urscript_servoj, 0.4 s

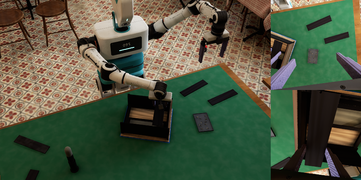R joints 93 -9 -102 45 -57 87 -99, 465 100 910, -32 18 -93, -50 -87 0, 60. L joints -29 137 40 68 128 -105 10, 461 407 1191, 0 0 -100, 0 100 0, 128. Torso joints 340. Base. Camera 1456 -409 2160, -66 23 -71, 35 94 -2
servoj([1.6308, -0.1531, -1.7721, 0.7904, -1.0004, 1.5168, -1.7209]) # right
rq_move(136) # right
servoj([-0.5004, 2.3854, 0.6918, 1.1898, 2.2268, -1.8257, 0.1822]) # left
rq_move(0) # left
set_torso([0.340])
set_base([0.000, 0.000, 0.0000])

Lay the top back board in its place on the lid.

servoj([1.6179, -0.1763, -1.7754, 0.7620, -1.0046, 1.5133, -1.7266]) # right
rq_move(156) # right
set_base([0.000, 0.000, 0.0002])
